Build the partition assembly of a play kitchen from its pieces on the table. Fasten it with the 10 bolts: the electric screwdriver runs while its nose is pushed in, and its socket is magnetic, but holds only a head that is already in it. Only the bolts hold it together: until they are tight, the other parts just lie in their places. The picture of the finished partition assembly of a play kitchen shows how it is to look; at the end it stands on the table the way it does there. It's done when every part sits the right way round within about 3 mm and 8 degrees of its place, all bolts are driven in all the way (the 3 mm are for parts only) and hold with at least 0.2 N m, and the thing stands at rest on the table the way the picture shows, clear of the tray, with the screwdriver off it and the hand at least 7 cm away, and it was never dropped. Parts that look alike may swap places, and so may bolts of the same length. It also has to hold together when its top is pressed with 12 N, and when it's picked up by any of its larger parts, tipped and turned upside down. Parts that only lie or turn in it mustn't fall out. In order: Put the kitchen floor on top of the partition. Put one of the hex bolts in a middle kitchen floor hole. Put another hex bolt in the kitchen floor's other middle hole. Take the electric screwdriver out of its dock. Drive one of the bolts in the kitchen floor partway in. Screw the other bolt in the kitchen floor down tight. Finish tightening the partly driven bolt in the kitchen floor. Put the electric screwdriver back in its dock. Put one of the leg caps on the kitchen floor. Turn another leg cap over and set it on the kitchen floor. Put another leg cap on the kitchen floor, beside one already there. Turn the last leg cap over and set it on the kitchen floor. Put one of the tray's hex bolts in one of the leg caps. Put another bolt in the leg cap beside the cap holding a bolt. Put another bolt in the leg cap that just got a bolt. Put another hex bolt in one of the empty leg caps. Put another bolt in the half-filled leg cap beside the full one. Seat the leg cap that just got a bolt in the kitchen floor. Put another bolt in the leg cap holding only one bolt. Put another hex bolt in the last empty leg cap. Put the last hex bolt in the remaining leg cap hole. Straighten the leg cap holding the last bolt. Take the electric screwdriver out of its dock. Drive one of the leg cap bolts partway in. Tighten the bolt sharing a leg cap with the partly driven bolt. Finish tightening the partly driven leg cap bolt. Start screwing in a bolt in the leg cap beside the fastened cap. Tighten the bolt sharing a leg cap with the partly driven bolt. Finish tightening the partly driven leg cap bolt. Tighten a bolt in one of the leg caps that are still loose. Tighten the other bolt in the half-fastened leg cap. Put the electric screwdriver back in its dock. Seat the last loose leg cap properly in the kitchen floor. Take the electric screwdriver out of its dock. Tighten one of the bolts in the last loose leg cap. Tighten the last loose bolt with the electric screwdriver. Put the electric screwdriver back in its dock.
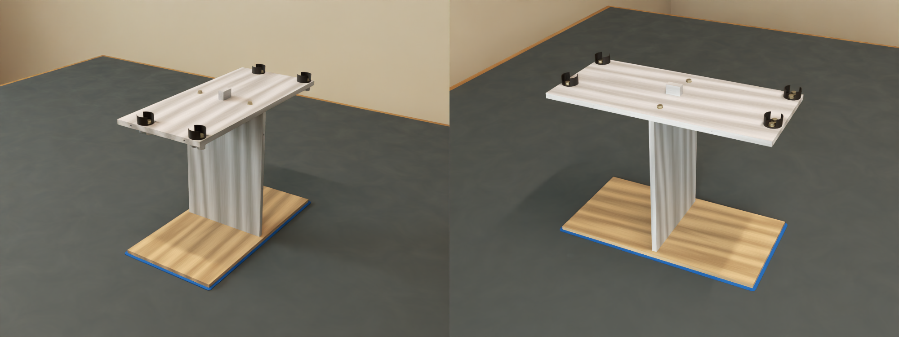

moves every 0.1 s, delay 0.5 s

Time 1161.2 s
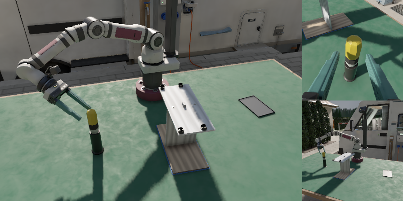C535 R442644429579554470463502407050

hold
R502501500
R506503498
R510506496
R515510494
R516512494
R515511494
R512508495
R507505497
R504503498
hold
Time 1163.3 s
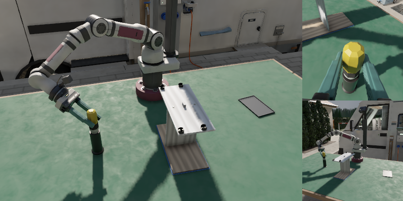C535 R452651425579554470463502407033

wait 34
R500498500
R499493500
R499485500
R500476500
R500469500
R500463500
R501458500
R501456499
R503456498500501499500
R505455496500503499500
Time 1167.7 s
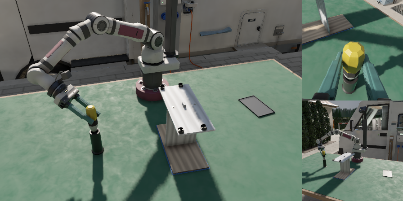C535 R452645425579554470463502407033

R510454494499506499500
R516455492499508500500
R522458490500510500500
R528461487500512499500
R532465485500512499500
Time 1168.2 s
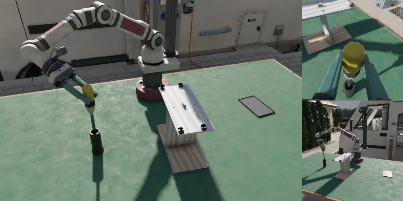C535 R452623425578554469462502407032

R535470483500513500500
R537475482500513500500
R539479482500513500500
R541482483500512500500
R543486483499512500500
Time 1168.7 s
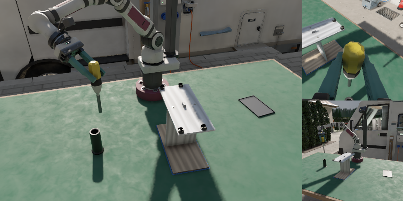C535 R462600420572554457448502415032

R544491482499511500500
R544496481500510500500
R545500481500509500500
R545504481500509500500
R544509482500508500500
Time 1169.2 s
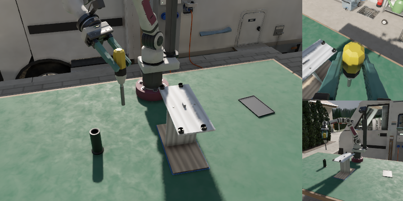C535 R483587411560554441429502429032

R541512484500507500500
R535516487500506500500
R527520490500504500500
R518521494500502500500
R508519497500501500500
